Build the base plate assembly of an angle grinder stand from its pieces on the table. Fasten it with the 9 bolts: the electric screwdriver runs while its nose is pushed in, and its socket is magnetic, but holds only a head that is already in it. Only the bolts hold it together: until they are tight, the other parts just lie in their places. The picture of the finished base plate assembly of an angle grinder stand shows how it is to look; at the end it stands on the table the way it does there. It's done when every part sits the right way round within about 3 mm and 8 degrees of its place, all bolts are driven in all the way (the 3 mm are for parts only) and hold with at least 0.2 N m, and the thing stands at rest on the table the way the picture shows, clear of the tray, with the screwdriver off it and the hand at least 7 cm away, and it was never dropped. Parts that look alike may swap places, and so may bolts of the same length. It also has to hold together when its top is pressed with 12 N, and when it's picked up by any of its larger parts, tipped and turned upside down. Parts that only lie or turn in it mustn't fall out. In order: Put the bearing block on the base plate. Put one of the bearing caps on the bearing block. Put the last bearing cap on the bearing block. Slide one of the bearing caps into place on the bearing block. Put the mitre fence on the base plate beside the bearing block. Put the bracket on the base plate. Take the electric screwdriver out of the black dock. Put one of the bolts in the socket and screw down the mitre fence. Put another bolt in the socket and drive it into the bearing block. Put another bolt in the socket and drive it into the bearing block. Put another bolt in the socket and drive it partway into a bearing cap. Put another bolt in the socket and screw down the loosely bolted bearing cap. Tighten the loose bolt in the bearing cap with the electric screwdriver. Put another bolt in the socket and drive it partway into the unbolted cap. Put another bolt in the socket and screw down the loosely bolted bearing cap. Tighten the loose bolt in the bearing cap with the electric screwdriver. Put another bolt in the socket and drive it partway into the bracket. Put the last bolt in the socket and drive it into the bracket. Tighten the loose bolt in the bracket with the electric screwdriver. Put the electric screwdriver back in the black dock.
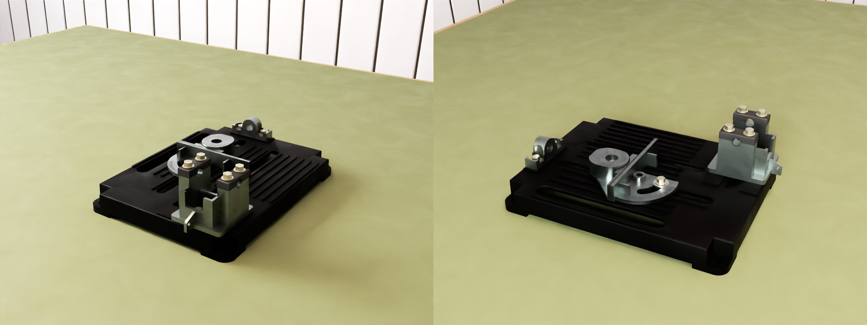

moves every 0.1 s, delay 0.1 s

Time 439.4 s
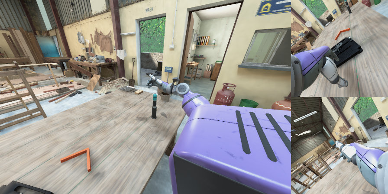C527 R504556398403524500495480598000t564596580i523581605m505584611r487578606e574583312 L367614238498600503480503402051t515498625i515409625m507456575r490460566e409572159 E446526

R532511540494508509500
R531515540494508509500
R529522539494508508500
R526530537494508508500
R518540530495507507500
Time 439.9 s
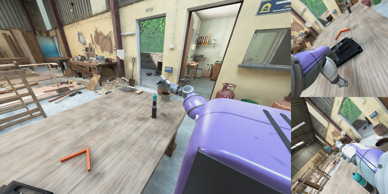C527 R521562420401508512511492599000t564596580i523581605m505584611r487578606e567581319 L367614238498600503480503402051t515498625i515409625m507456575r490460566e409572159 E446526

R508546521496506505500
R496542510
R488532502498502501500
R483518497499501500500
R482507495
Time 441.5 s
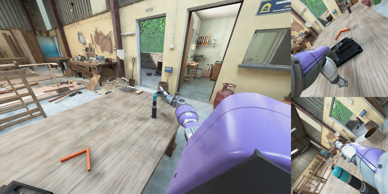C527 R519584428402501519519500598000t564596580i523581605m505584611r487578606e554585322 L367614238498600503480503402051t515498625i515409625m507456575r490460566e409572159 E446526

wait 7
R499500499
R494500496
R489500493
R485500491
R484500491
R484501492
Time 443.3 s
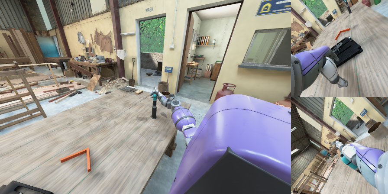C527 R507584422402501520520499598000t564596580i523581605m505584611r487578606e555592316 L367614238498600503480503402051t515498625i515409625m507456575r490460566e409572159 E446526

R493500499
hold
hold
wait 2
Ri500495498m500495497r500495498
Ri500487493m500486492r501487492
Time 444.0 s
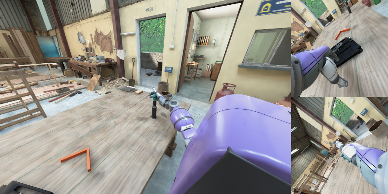C527 R504584422402501519519499598000t564596580i523581605m505584611r487578606e554592316 L367614238498600503480503402051t515498625i515409625m507456575r490460566e409572159 E446526

Ri500487493m500486492r501487492
Ri500488492m500487491r500488491
Ri500490491m500489490r500490490
Ri500492490m500490489r500491490
Ri500493490m500492489r500493489
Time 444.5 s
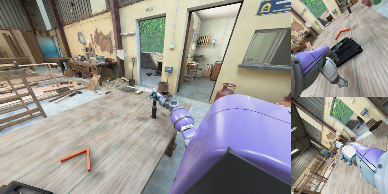C527 R504584422402501519519499598000t564596580i523562593m505565598r488560593e554592316 L367614238498600503480503402051t515498625i515409625m507456575r490460566e409572159 E446526

Ri500494490m500493489r500494489
Ri499494490m501493488r500494489
Ri500494489m500493488r500500501
Ri500501501m500494488
Ri500500499m500500499r500500499
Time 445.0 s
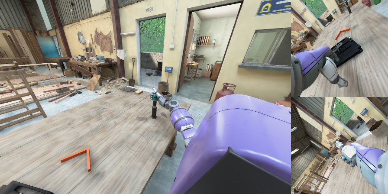C527 R504584422402500519519499598000t564596580i522552578m505552580r488550580e554592316 L367614238498600503480503402051t515498625i515409625m507456575r490460566e409572159 E446526

Ri500500499m500500499r500499498
Ri500499498m500499498r500499498
Ri500499497m500499497r500499497
Ri500499496m500499496r500498496
hold
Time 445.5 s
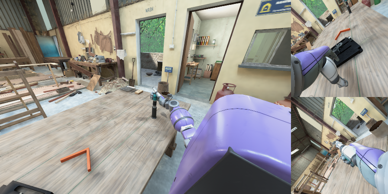C527 R504584422402500519519499598000t565596580i522551578m505550579r488551580e554592316 L367614238498600503480503402051t515498625i515409625m507456575r490460566e409572159 E446526

Ri500499496m500499495r500498496
Ri500499496
R501498500i500499496m500499495
R501494500i500499496r500499496
R501489500i500499496m500499495r500499496
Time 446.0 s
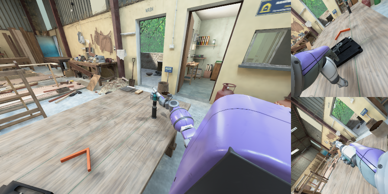C527 R504584422402500519519499598000t565595580i522549576m505548578r488549578e554592316 L367614238498600503480503402051t515498625i515409625m507456575r490460566e409572159 E446526

R501487500r500499496
R501485500i500499496m500499495r500499496
R500480500r500499496
R500474500i500499495m500499495
R499470500r500499496
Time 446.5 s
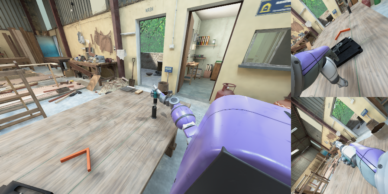C527 R505577422402500520520500598000t565595580i522547575m505546576r488546576e557590316 L367614238498600503480503402051t515498625i515409625m507456575r490460566e409572159 E446526

R499469500m500500495
R499468500i500500495m500500495r500499496
R500467500500500499500
R501466500i501500495m500500495r500499496
R501463501m500500494
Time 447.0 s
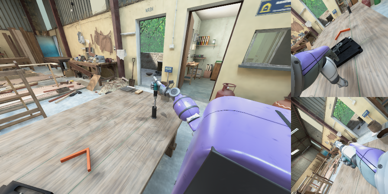C527 R504560422402500520520499598000t565595580i522545574m505544575r488544575e563582320 L367614238498600503480503402051t515498625i515409625m507456575r490460566e409572159 E446526

R501458500i500500495r500499496e513474509
R501459499i500500495m500500494r500500496
R500467498r500500495
R499480499i500500495r500500495
R500490500m500501494
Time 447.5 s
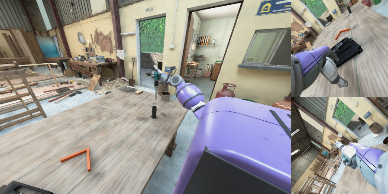C527 R505541422402501520520499598000t565595580i522544573m505543574r488542574e569571324 L367614238498600503480503402051t515498625i515409625m507456575r490460566e409572159 E446526

R500497500i500500495r500500495
Rm500501494
R500499500i500500494r500500495
Rm500501494
Rr500500495
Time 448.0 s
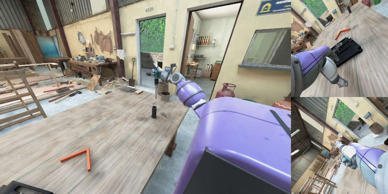C527 R504538422402500520520499598000t565595580i522543572m505541573r488541573e569570324 L367614238498600503480503402051t515498625i515409625m507456575r490460566e409572159 E446526

Rm500501494
Rr500500495
Ri501501494m501501494
Rm501501494r500500496
Rr500500496
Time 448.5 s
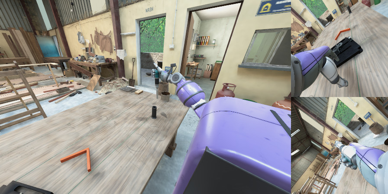C527 R504538422402500520520499598000t565595580i522541571m505540571r488539570e569570324 L367614238498600503480503402051t515498625i515409625m507456575r490460566e409572159 E446526

Ri500501494m500501494r500500496
Rr500500496
Rm500502494r500500496
Ri500501494m500502494r500500496
Rm500502494r500501495
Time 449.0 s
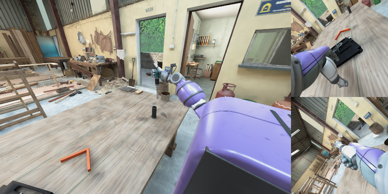C527 R504538422402500520520499598000t565595580i522540570m505538570r488538568e569570324 L367614238498600503480503402051t515498625i515409625m507456575r490460566e409572159 E446526

Rm501502494r500501495
Ri501502494m501502494r500501495
Rm501502493
Ri500502494r500501495
Ri500502494
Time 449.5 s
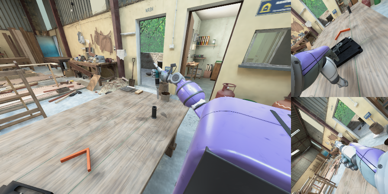C527 R504538422402500520520499598000t565595580i522539568m505537568r488536566e569570324 L367614238498600503480503402051t515498625i515409625m507456575r490460566e409572159 E446526

Rm500503493r500501495
hold
Ri501502494m500503493
Rr500501495
Rm501503493
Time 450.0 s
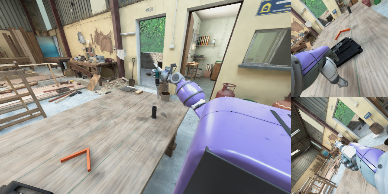C527 R504538422402500520520499598000t565595580i522538567m505536566r488535564e569570324 L367614238498600503480503402051t515498625i515409625m507456575r490460566e409572159 E446526

Ri500502494
Rr500501495
Ri500502494m500503493
hold
Ri500503494r500502495
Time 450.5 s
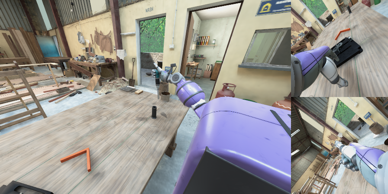C527 R504538422402500520520499598000t566595580i522536566m505534565r488533563e569570324 L367614238498600503480503402051t515498625i515409625m507456575r490460566e409572159 E446526

Ri500503494m501504493
Rr500502495
Ri501503494
hold
Rm500504493r500502495
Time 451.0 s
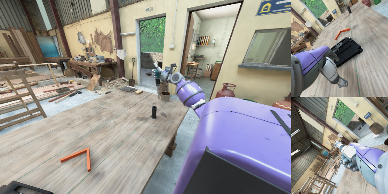C527 R504538422402500520520499598000t566595580i522536565m505534564r488533561e569570324 L367614238498600503480503402051t515498625i515409625m507456575r490460566e409572159 E446526

hold
Ri500503494
Rm501504493
Rr500502495
hold
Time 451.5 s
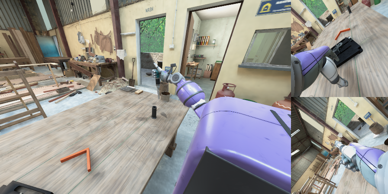C527 R504538422402500520520499598000t566595580i522535564m504533563r488532560e569570324 L367614238498600503480503402051t515498625i515409625m507456575r490460566e409572159 E446526

hold
Rm501504493r500502495
B500501500
B501503500
B502507500
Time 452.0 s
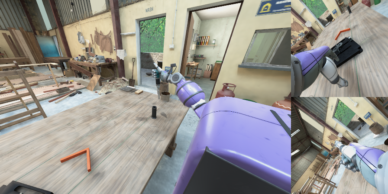C527 R504538422402500520520499598000t566595580i522535564m505532562r488532559e569570324 L367614238498600503480503402051t515498625i515409625m507456575r490460566e409572159 E446526

Rr500502495 B503511500
B503515500
B504519500
B505523500
B507526500
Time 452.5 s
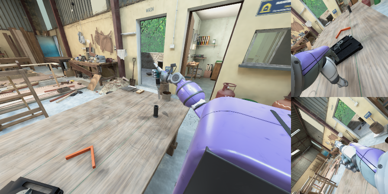C527 R502534422402500518518499598000t566595580i522535564m505532562r488531559e568565325 L368609236498600503482503402051t515498625i515409625m507456575r490460566e411567158 E446526

B507528500
B508530500
B508532500
B508535500
B509537500
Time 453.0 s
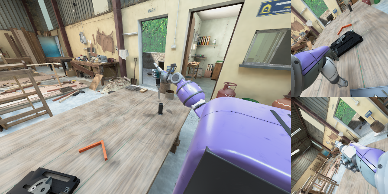C526 R504535420402500520520499598000t566595580i522535564m505532562r488531559e568566322 L367610236498600503480503402051t515498625i515409625m507456575r490460566e409569157 E446526

B509538500
B509538500
B509539500
B509538500
B510539500
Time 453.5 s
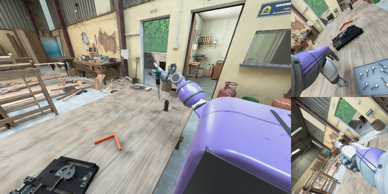C526 R503538421402500520520499598000t566595580i522535564m505532562r488531559e567569323 L365614237498600503480503402051t515498625i515409625m507456575r490460566e406572159 E446526

B510538500
B509538500
B508536500
B508533500
B508532500
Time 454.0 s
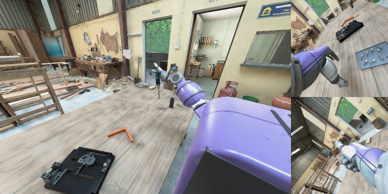C526 R503537420402500519519499598000t566595580i522535564m505532562r488531559e568568323 L368612234498600503481503402051t515498625i515409625m507456575r490460566e410570156 E446526

B507529500
B507527500
B506523500
B505520500
B504516500
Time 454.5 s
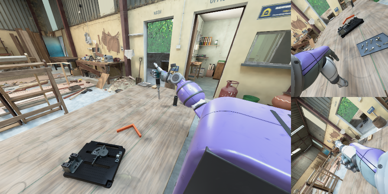C526 R503537421402500519519499598000t566595580i522535564m505532562r488531559e568569324 L367613237498600503481503402051t515498625i515409625m507456575r490460566e409571158 E446526

B503513500
B502509500
B501505500
hold
hold
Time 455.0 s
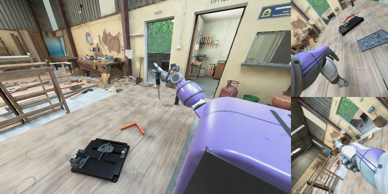C526 R501537421402500518518499598000t566595580i522535564m505532562r488531559e568568324 L367613234498600503482503402051t515498625i515409625m507456575r490460566e411570157 E446526

hold
hold
hold
hold
hold
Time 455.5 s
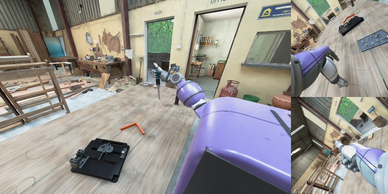C526 R502537421402500518518499598000t566595580i522535564m505532562r488531559e568568324 L367612234498600503482503402051t515498625i515409625m507456575r490460566e410570157 E446526

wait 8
E505501
E523505
E552513
E586521
E616529
E637534
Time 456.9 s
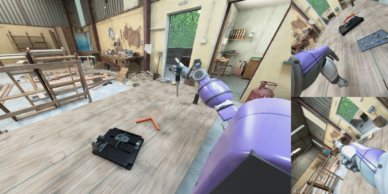C529 R538536418407500537537499593000t566595580i522535564m505532562r488531559e584568311 L371612261499600503463503407051t515498625i515409625m507456575r490460566e398570176 E459530

E645536
E642535
E625530
E597523
E561515
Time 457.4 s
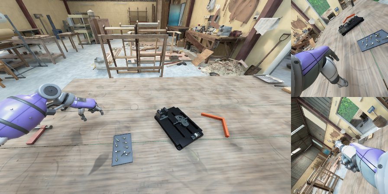C539 R659532343456500590590499544000t566595580i522535564m505532562r488531559e620563232 L429607340502600503410503456051t515498625i515409625m507456575r490460566e392565259 E501540

hold
hold
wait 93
Li500499500
Lt500503500i500496500
Lt500508500i500491500
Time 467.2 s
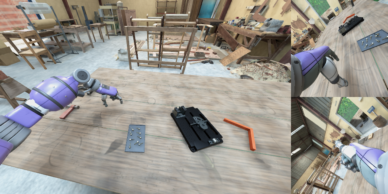C542 R678529309476500597597499524000t566595580i522535564m505532562r488531559e617560209 L453604353502600503403503476051t515498625i515408625m507456575r490460566e400562282 E510542

Lt500512499i500489499
Lt500510498i500491498
hold
hold
hold
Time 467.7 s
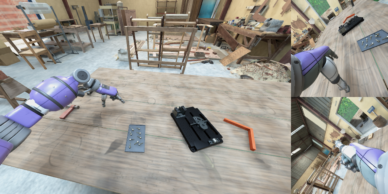C542 R678529309476500597597499524000t566595580i522535564m505532562r488531559e617560209 L453604353502600503403503476071t515511623i515395624m507456575r490460566e400562282 E510542

Lt500501500
hold
Lt500488502i500505502
Lt500484501i500511502
Lt500485498i500511502
Lt500490492i500512497
Lt501489485i500510492
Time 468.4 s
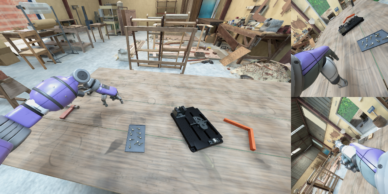C542 R678529309476500597597499524000t566595580i522535564m505532562r488531559e617560209 L453604353502600503403503476049t515495623i515406626m507456575r490460566e400562282 E510542

Lt501490486i500510487
Lt501490490i501511485
Lt501488496i502510490
Lt501485498i502510495
Lt501490499i501510499
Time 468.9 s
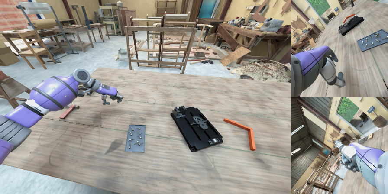C542 R678529309476500597597499524000t566595580i522535564m505532562r488531559e617560209 L453604353502600503403503476022t517478607i516425608m507456575r490460566e400562282 E510542

Li501512500
Li501505500
Lt500497500i500505500
Lt500504500i501503499m500500499
Lt500496497i502511496m500500497r500500498
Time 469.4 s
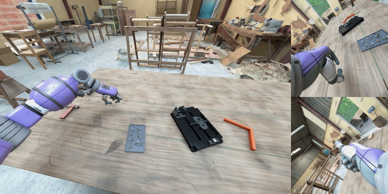C542 R678529309476500597597499524000t566595580i522535564m505532562r488531559e617560209 L453604353502600503403503476007t517468606i518437608m507456575r490460566e400562282 E510542

Lt502487493i504517491r500500497
Lt503480490i504518489m500500497r500500497
Lt500502503i499492504m499500502r500500502
hold
Li498491505
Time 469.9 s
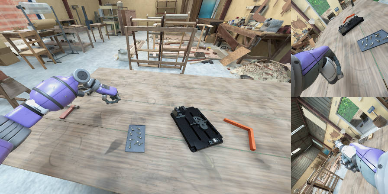C542 R678529309476500597597499524000t566595580i522535564m505532562r488531559e617560209 L453604353502600503403503476000t518462604i519446604m506456573r490460565e400562282 E510542

Lm500500501
hold
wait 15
R496499503499499500500 L503500497499499500500
R488497510499497500500 L511500491497497501500
R478495518500494500500 L520501482495494502500
